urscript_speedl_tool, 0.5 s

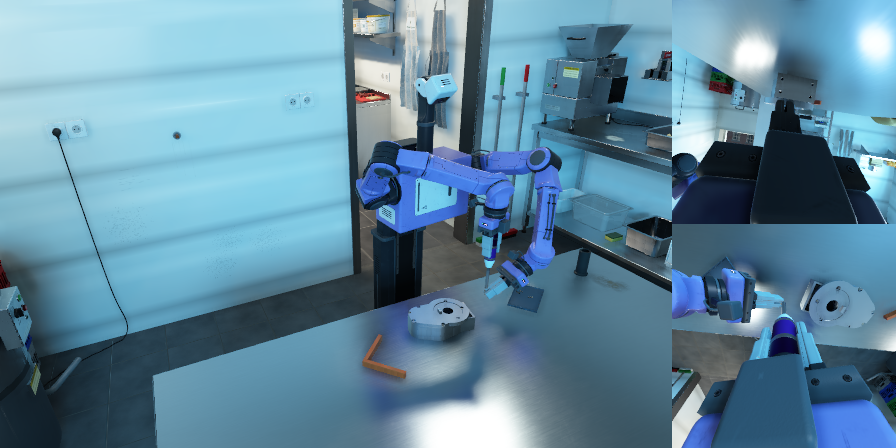R 449 713 1255, 0 100 1, -76 1 -65, 35. L 463 885 1269, -81 55 -19, 23 0 -97, 2. Base. Camera 964, -2 43 90, 100 5 0

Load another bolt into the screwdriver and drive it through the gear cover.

speedl(in_tool([-0.011, -0.011, 0.022, 0.00, 0.00, 0.00]), a=5) # right
rq_move(187) # right
speedl(in_tool([0.000, 0.000, 0.000, 0.00, 0.00, 0.00]), a=5) # left
rq_move(254) # left
set_base([0.000, 0.000, 0.000])
